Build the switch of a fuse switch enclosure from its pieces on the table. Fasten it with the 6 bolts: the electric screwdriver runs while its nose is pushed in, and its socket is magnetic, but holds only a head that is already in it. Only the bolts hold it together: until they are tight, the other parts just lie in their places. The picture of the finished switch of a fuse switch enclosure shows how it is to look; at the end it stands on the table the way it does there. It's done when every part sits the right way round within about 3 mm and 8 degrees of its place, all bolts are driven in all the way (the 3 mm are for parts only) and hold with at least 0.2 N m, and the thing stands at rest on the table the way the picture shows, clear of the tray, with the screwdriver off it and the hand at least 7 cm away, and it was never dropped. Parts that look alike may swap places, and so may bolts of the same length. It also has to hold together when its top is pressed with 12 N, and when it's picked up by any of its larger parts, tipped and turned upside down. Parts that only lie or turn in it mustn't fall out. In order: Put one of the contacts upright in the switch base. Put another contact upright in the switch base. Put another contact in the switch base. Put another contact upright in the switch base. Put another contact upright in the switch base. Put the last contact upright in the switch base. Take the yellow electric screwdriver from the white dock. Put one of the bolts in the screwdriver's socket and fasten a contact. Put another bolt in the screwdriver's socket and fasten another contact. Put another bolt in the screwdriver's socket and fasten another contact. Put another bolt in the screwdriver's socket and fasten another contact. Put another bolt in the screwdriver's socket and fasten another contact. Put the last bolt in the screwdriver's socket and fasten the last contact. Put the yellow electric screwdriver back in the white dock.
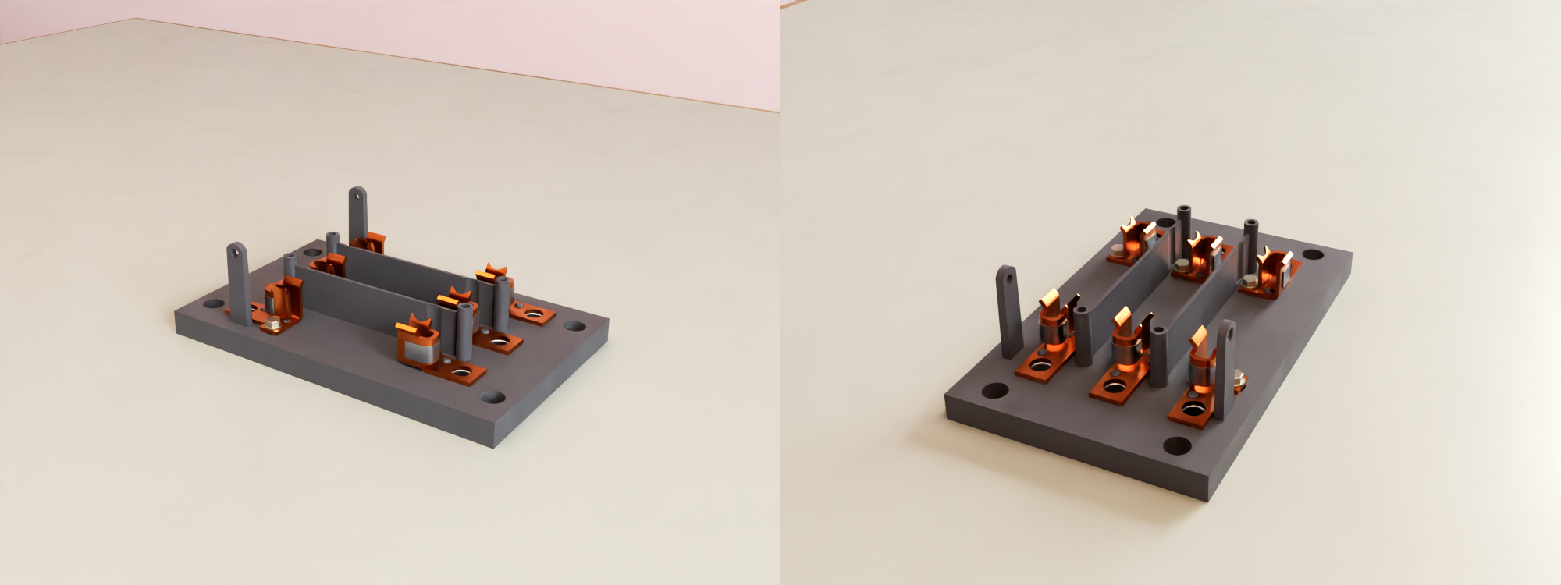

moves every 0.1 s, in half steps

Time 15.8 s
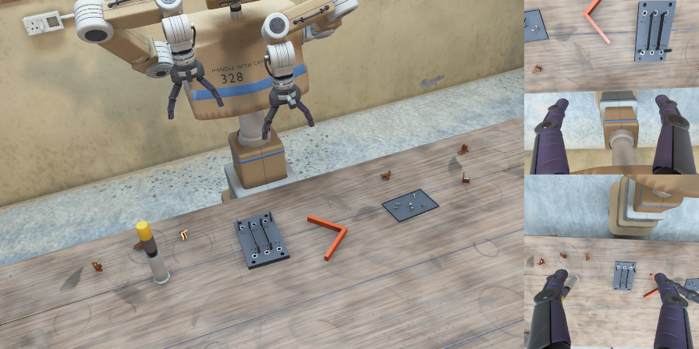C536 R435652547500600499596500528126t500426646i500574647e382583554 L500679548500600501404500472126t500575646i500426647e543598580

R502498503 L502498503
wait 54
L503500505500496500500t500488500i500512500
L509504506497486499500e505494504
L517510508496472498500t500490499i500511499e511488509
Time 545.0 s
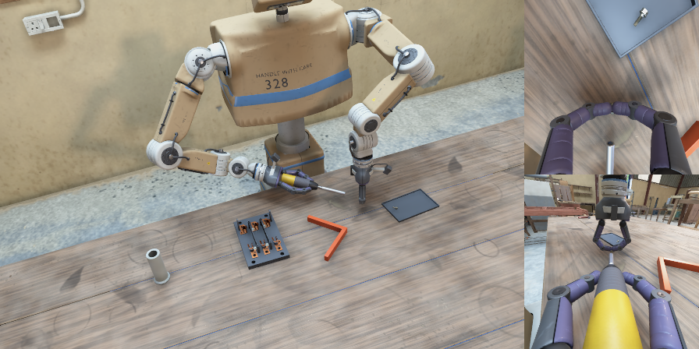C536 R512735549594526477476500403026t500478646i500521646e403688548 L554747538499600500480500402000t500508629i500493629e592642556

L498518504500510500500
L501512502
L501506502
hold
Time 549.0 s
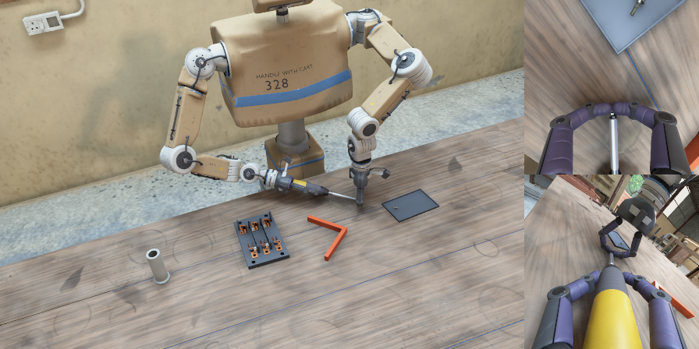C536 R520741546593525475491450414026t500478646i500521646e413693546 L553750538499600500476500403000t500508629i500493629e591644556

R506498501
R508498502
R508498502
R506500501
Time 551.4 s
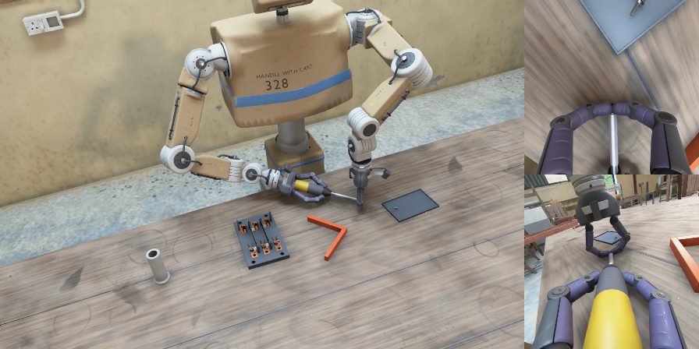C536 R523741546594526477468533411026t500478646i500521646e412694549 L553750538499600500476500403000t500508629i500493629e591644556

R502498503515504497500
R502498503511502498500
R502496503532508493500
R501496502536510493500
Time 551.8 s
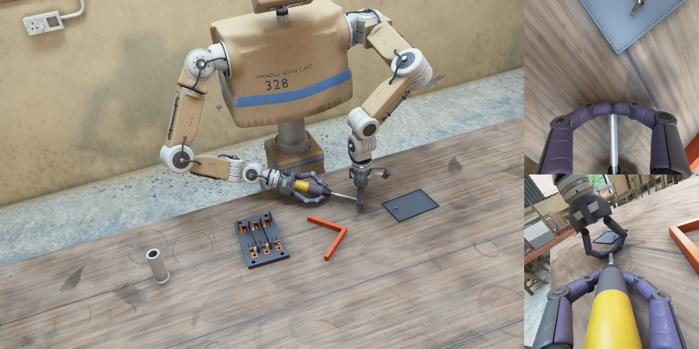C536 R523741546594526477467549420026t500478646i500521646e411695550 L553750538499600500476500403000t500508629i500493629e591644556

R501496502515504497500
R501498502496498501500
R501498502494498502500
hold
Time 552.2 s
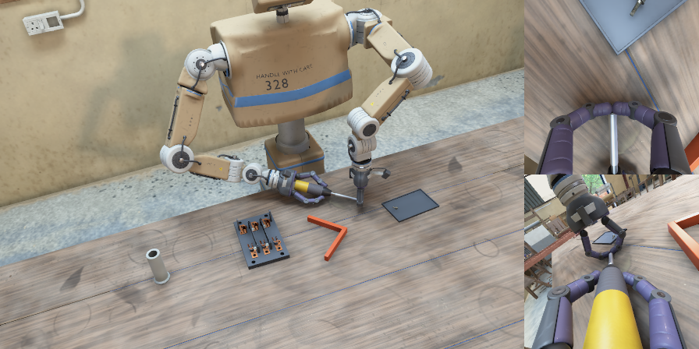C536 R523741546594526477467550420026t500478646i500521646e411695551 L553750538499600500476500403000t500508629i500493629e591644556

L499498503
hold
L499500503t500498499i500504498
Lt500499499i500501499
L501496502t500501500i500499500
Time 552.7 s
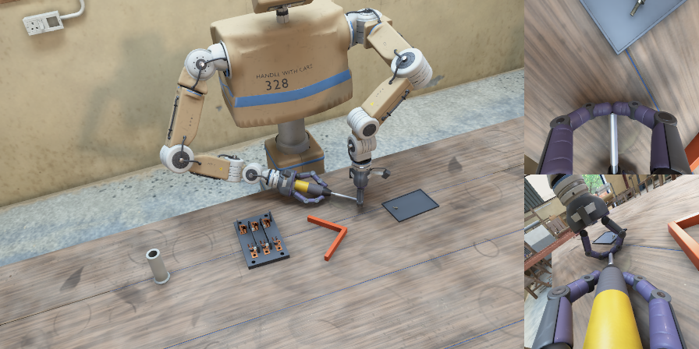C536 R523741546594526477467550420026t500478646i500521646e411695551 L553750538499600500476500403000t500508629i500493629e591644556

L501494502t500503500i500497500
L503492501t500506500i500495500
R499496503 L507484500t500506500i500493501
L510476500t500505500i500494501
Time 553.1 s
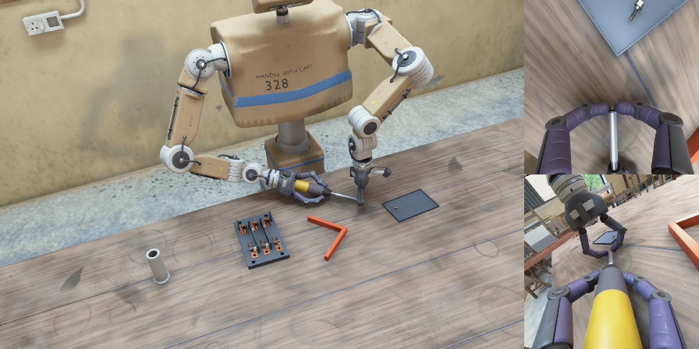C536 R523741546594526477467550420026t500478646i500521646e411695551 L554748538499600500476500403011t500515629i500487629e591643556

R498490504 L514468500i500496501
R495484503 L516464499t500501501e513468501
R492476503e491488490 L513468498
R489470505 L510478500i500499501
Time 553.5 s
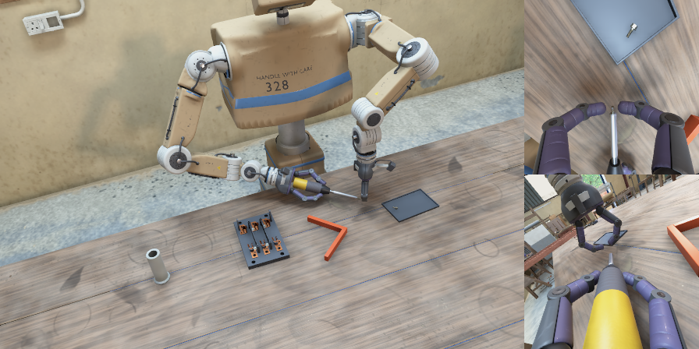C536 R521738547594526477467550420026t500478646i500521646e409694550 L557742537499600500476500403015t500516630i500485630e594638556

R491470504
R492484506
R497486502
hold
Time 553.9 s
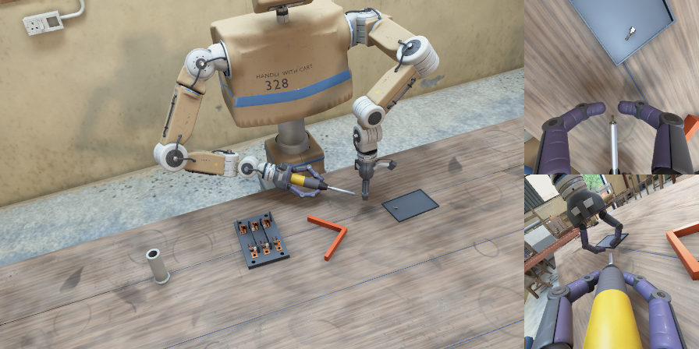C536 R520735547594526477466550420026t500478646i500521646e407692549 L557741537499600500476500403016t500516630i500484631e594636557

hold
hold
hold
hold
hold
hold
hold
hold
hold
hold
Ri500467483
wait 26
Lt500499500i500501500
R494490494496496505500 L503498501500492500500
R485480488491490511500 L506498498500482500500
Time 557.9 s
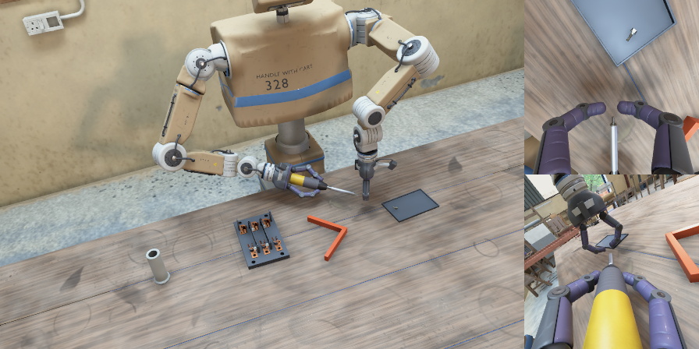C536 R519734546594528478467548419026t500478646i500521646e406691549 L558741537499600500479500402014t500516630i500485631e595636557

R472464473483478521500 L509496496500468500500
R462450461475466531500 L516496494500454500500
R454440454470460537500 L520496491500438500500
R453434455468456538500e470368434 L522496490500426500500
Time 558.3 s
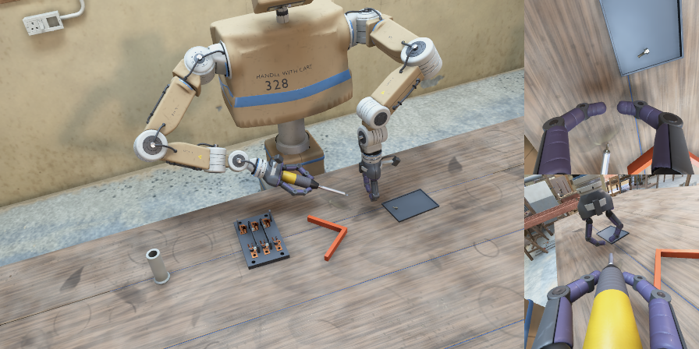C536 R511725538589545493480526405026t500478646i500521646e398673537 L561741535499600500516500401014t500515630i500485631e597638558

R451432453464452539500 L525494490499420498500
R452434450459448540500 L523494492499420498500
R455438451458448541500 L522494490500424500500
R459438450455448540500 L521494488500426500500
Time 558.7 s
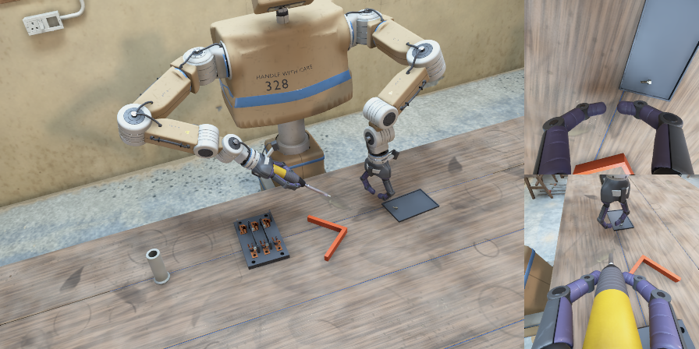C536 R500713528574567506512495401026t500478646i500521646e396649528 L565740532500600500566500425014t500515630i500485631e601641559

R466442453456448539500e538400467 L524494489500424500500
R471446454460450537500 L522494490499422498500
R474450457460450537500 L524494489499420498500
R474454457459448540500 L525498490500420500500
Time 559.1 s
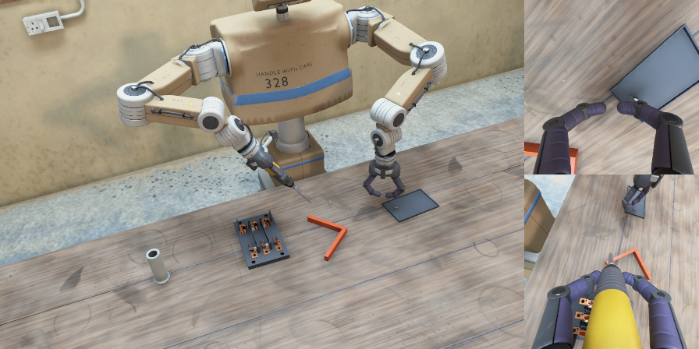C536 R493703519552585506550476417026t500478646i500521646e403630523 L570740530501600500596500472014t500515630i500485631e604643561

R476452451461444543500 L524494489498422501500
R480454446467442544500e589416486 L522496490498426501500
R481458440473440545500 L524494489499424498500
R482464435479440548500t500521492 L524494489500422500500
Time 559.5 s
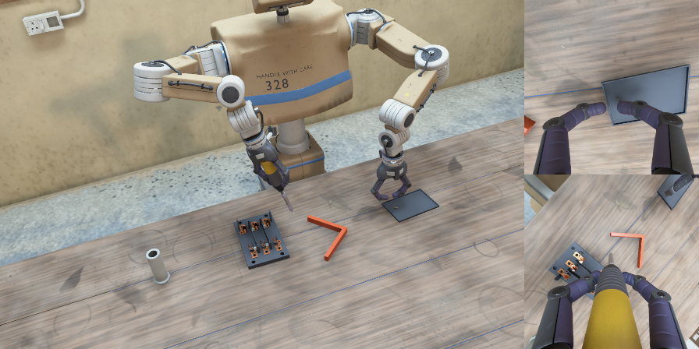C536 R488696507523597501584481450026t500478646i500521646e419615520 L575739527501600500597499526014t500515630i500485631e607646562

R486478440485448542500 L519498489500430500500e500504500
R491496451490456536500 L517508493500440500500
R493514468494472523500 L509514496499460498500
R496522483496486512500 L506518498499476498500
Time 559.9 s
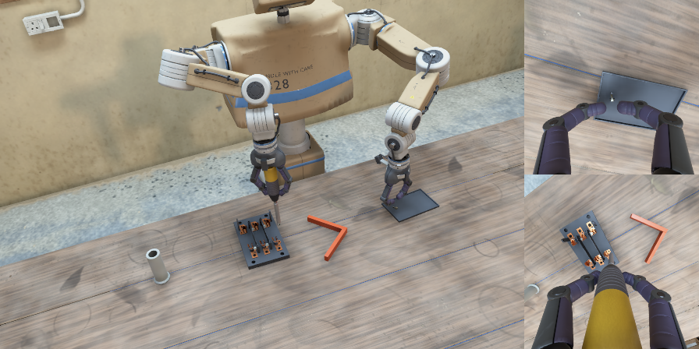C536 R486697497502600499597498475026t500478646i500520646e437609520 L578742525501600500580499560014t500515630i500485631e607648563

R497522495499494506500e523508494 L500518500
R497516499 L499514503500498500500
R499508503 L499508503
hold
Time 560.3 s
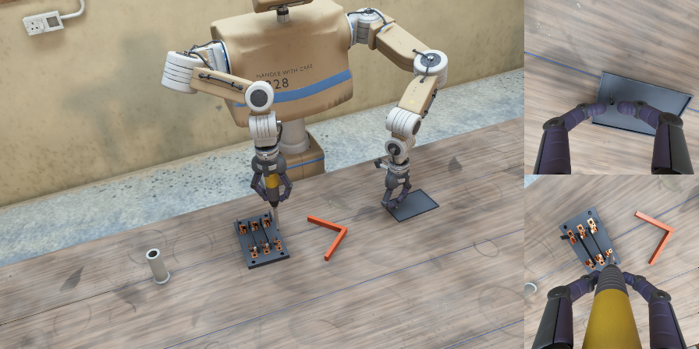C536 R485700497500600499597500477026t500478646i500520646e439610519 L578745525501600500578499562014t500515630i500485631e606650563

hold
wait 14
R499500503
R498504504497500499500
R497514502
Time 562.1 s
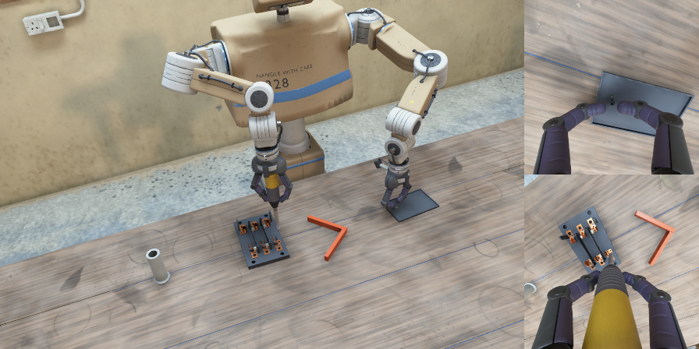C536 R485701497500600499597499477026t500478646i500520646e439611518 L578745525501600500579499562014t500515630i500485631e606650563

R495520503
R496522505
R498518504
R499514503
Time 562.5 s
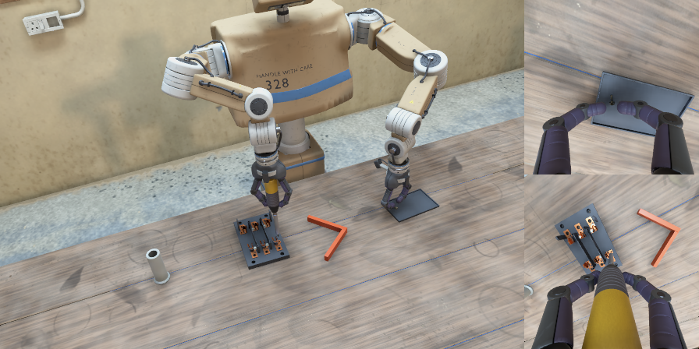C536 R485706497500600498597499477026t500478646i500520646e438614517 L578745525501600500579499562014t500515630i500485631e606650563

R501508502
hold
hold
hold
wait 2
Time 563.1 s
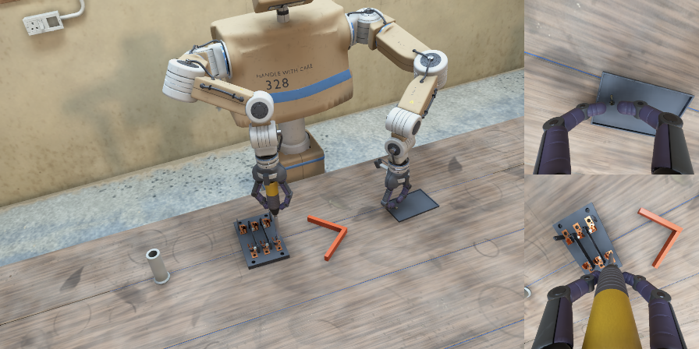C536 R485708497500600498597499477026t500478646i500520646e439615517 L578745525501600500579499562014t500515630i500485631e606650563

hold
hold
hold
R499496503
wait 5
R499496503
R499500503
R499504503
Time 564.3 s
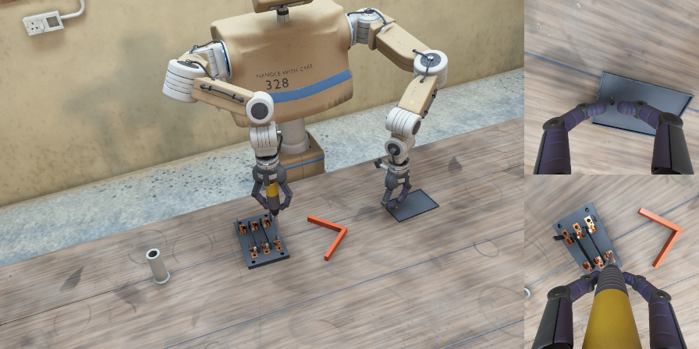C536 R485709497500600498597499477026t500478646i500520646e439615517 L578745525501600500579499562014t500515630i500485631e606650563

R499506503
R499506503
R499506503
R499506503
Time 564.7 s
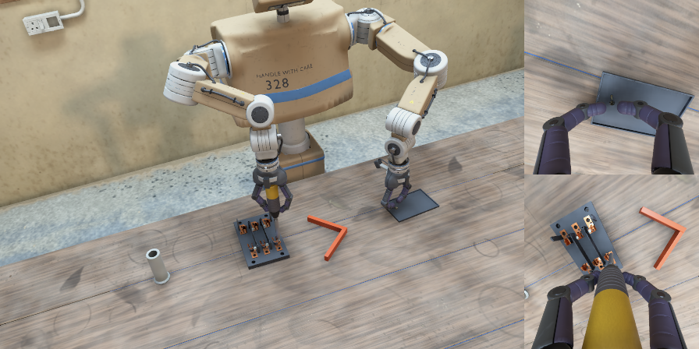C536 R485711497500600498597499477026t500478646i500520646e439617517 L578745525501600500579499562014t500515630i500485631e606650563

R499504503
R499502503
hold
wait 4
R499498503
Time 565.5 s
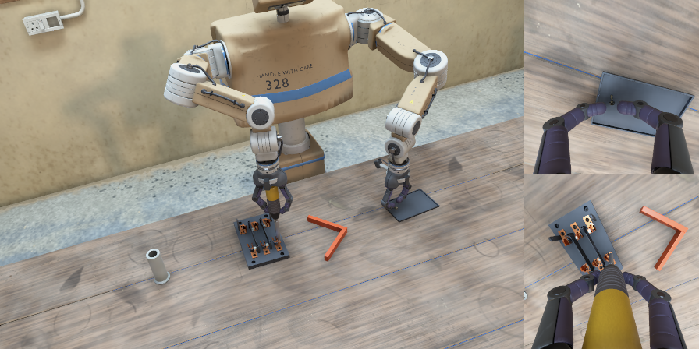C536 R485712497500600498597499477026t500478646i500520646e439617516 L578745525501600500579499562014t500515630i500485631e606650563

R499502503
R499504503
R498504501
R498504501
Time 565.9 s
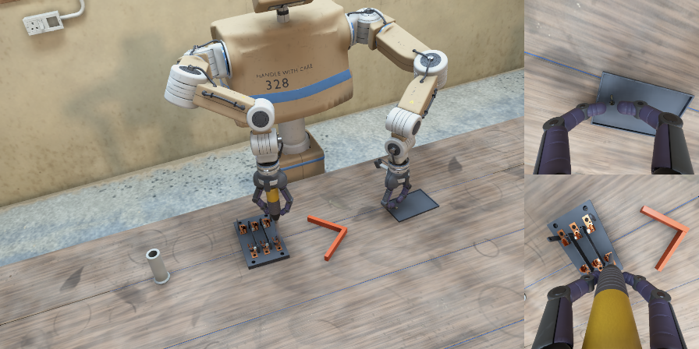C536 R485713497500600498597499477026t500478646i500520646e439618516 L578745525501600500579499562014t500515630i500485631e606650563

R498506501
R499506503498500501500
R499506503
hold
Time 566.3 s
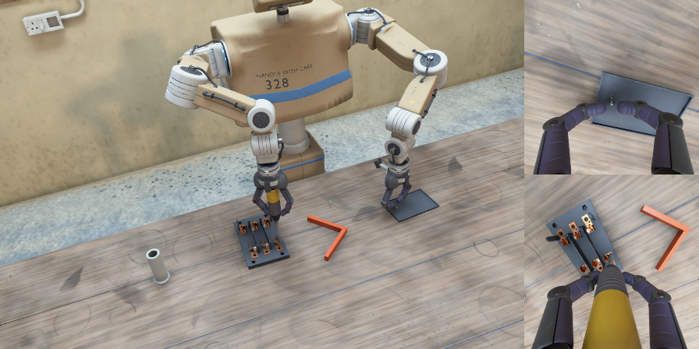C536 R485714497500600498597499477026t500478646i500520646e440619516 L578745525501600500579499562014t500515630i500485631e606650563

R497504502
hold
hold
hold
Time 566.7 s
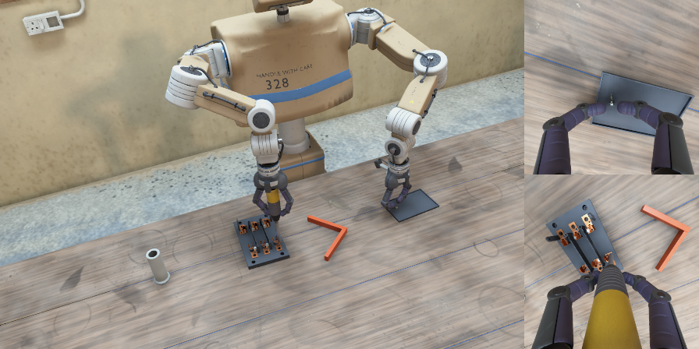C536 R485714497500600498597499477026t500478646i500520646e440619516 L578745525501600500579499562014t500515630i500485631e606650563

R498506501
hold
R498506504
hold
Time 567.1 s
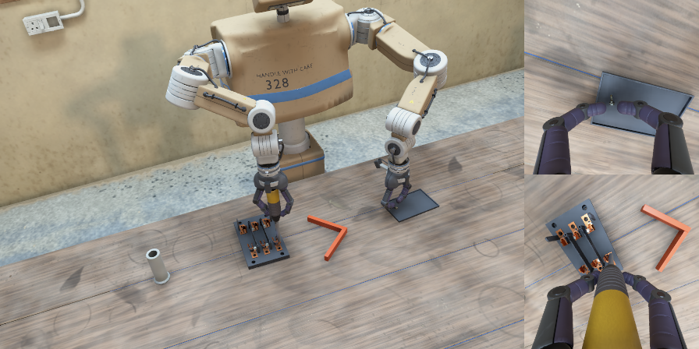C536 R485714497500600498597499477026t500478646i500520646e440619516 L578745525501600500579499562014t500515630i500485631e606650563

R498506504
hold
hold
hold
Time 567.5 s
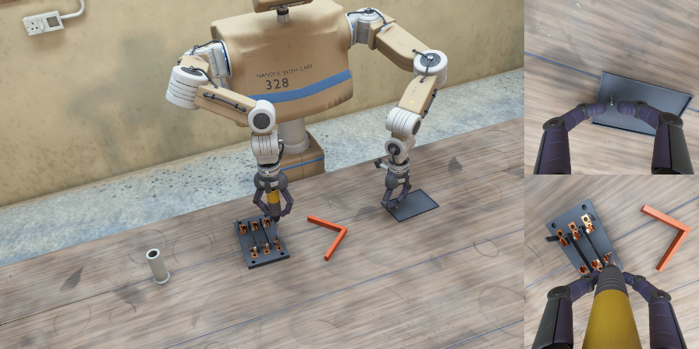C536 R485715497500600498597499477026t500478646i500520646e440619516 L578745525501600500579499562014t500515630i500485631e606650563

hold
R497506502
hold
hold
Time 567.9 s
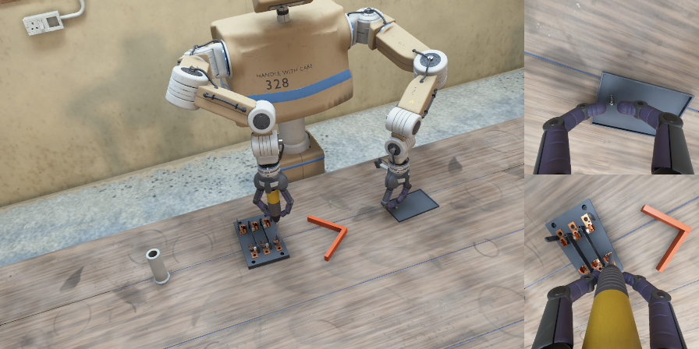C536 R485715497500600498597499477026t500478646i500520646e440619516 L578745525501600500579499562014t500515630i500485631e606650563

hold
R497506502
hold
Ri500468484
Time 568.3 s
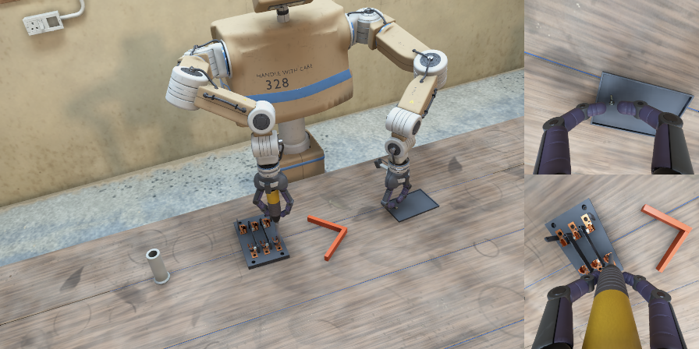C536 R485715497500600498597499477026t500478646i500520646e440620516 L578745525501600500579499562014t500515630i500485631e606650563

R498506504
hold
R498506504
hold
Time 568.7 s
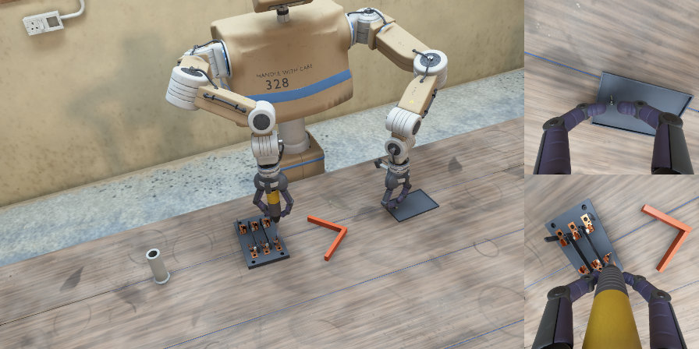C536 R485715497500600498597499477026t500478646i500520646e440620516 L578745525501600500579499562014t500515630i500485631e606650563

R497508502
hold
R498508504
hold
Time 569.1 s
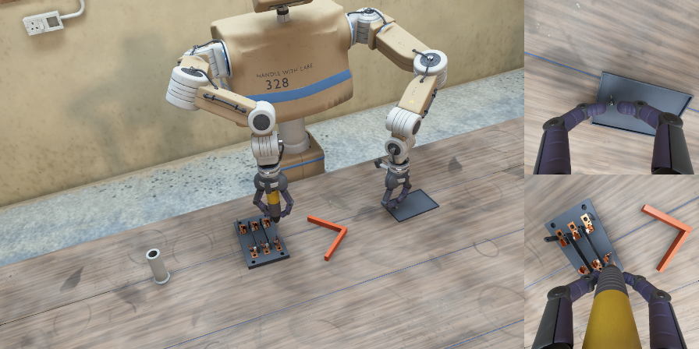C536 R485715497500600497597499477026t500478646i500520645e440620516 L578745525501600500579499562014t500515630i500485631e606650563

R497510502
R497512502
R497514502t500522491
R497516502
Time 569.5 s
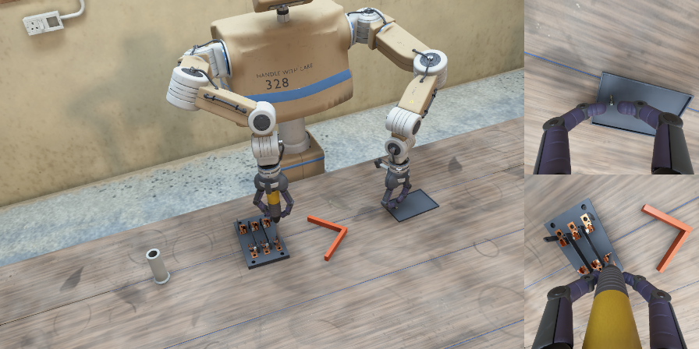C536 R485716497500600497597499477026t500478646i500520645e440620516 L578745525501600500579499562014t500515630i500485631e606650563

R497518502t500523491i500469486
hold
hold
hold
